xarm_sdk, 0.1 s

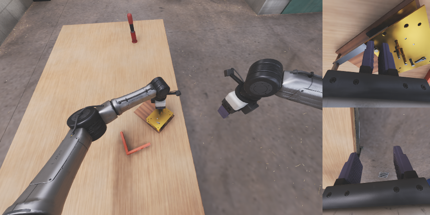R 450 -251 282, 0 0 -100, 46 -89 0, 60. L 579 21 60, -1 0 -100, -100 -9 1, 12. Base. Head 2 62. Camera 224 2 706, 47 2 -88, 3 -100 0
right.set_servo_cartesian([450.3, -250.7, 281.8, -179.8, 0.0, 27.3])
right.set_gripper_position(541)
left.set_servo_cartesian([578.6, 21.5, 59.7, 179.7, 0.2, -85.0])
left.set_gripper_position(111)
base.move(0.0, 0.0, 0.0)
head.move(2.0, 62.1)

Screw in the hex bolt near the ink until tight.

right.set_servo_cartesian([450.5, -250.6, 281.8, -179.7, 0.0, 27.3])
left.set_servo_cartesian([579.1, 21.6, 59.7, 179.7, 0.2, -84.7])
left.set_gripper_position(78)
head.move(1.8, 62.0)
